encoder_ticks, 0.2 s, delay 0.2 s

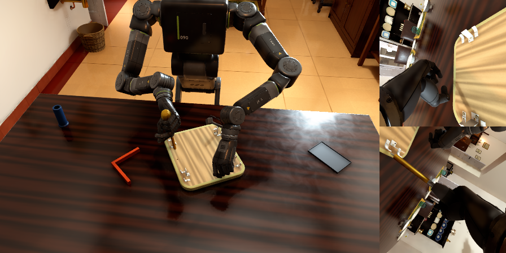R joints 43 12 -41 99 -1 -59 -48, 631 -61 250, 88 -40 -28, 38 92 -11, 0, tips 16 54 119, 24 51 124, 5 41 118, -10 37 73, -22 37 71. L joints 68 34 -83 81 38 -52 25, 611 177 64, 17 29 -94, -87 50 0, 13, tips 17 -27 106, 17 -67 108, 6 -43 74, -10 -40 66, -21 -39 60. Torso joints 304. Base. Camera 1301 122 943, -73 -8 -68, -11 99 -1
2539,2188,1584,3179,2032,1379,1498,0,16,54,119,24,51,124,5,41,118,-10,37,73,-22,37,71,2821,2437,1101,2975,2478,1453,2335,13,17,-27,106,17,-67,108,6,-43,74,-10,-40,66,-21,-39,60,304,0,0,2048

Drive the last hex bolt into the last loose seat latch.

2557,2100,1511,3017,1868,1536,1549,0,30,81,100,17,27,111,4,35,115,-10,40,65,-21,39,59,2821,2438,1101,2976,2478,1452,2335,13,17,-28,107,17,-67,108,6,-43,74,-10,-40,66,-21,-39,59,304,0,0,2048
